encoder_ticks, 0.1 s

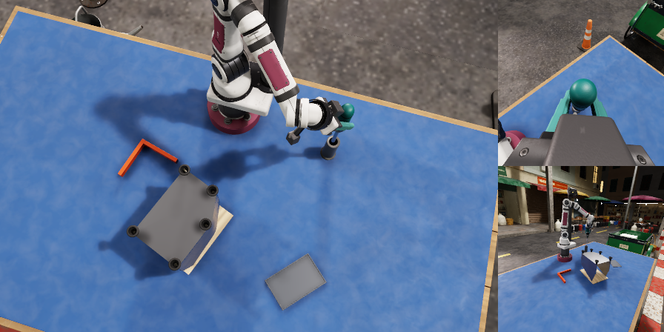R joints -51 -3 126 28 70 -127, 62 321 274, -43 47 -77, 73 68 0, 34. Camera 560 228 1307, -29 -10 -95, -29 96 -1
1467,2017,3485,2364,2846,603,34

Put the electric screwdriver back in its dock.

1452,2034,3489,2378,2843,580,24
